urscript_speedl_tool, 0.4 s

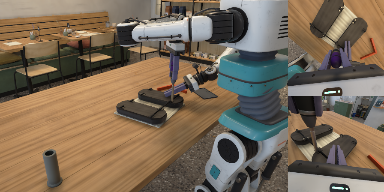R 124 506 1187, -90 43 -6, -7 -1 100, 7. L 145 378 1114, -1 100 0, -23 0 97, 32. Base. Camera 565, 0 40 92, 100 0 0

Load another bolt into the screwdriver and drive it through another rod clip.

speedl(in_tool([0.000, 0.000, 0.000, 0.00, 0.00, 0.00]), a=5) # right
rq_move(238) # right
speedl(in_tool([-0.001, -0.002, 0.010, 0.00, 0.00, 0.00]), a=5) # left
rq_move(255) # left
set_base([0.000, 0.000, 0.000])
